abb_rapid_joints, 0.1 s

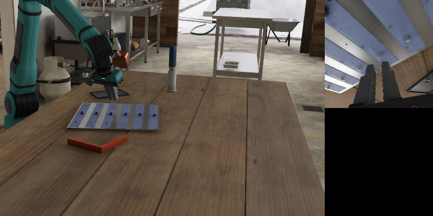R joints 51 13 102 25 76 -121, 546 -455 52, 21 39 -90, -88 47 0, 11. Base. Camera 667 -2103 502, 4 96 -29, 100 -3 3
MoveAbsJ [51.1,13.0,102.2,24.6,76.4,-121.4], vmax, fine, tool0;
g_MoveTo 11.5;
Set_base [0.0,0.0,0.0];

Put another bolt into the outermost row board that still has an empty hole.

MoveAbsJ [48.1,11.4,103.8,19.1,77.3,-127.8], vmax, fine, tool0;
Set_base [0.0,0.2,0.0];
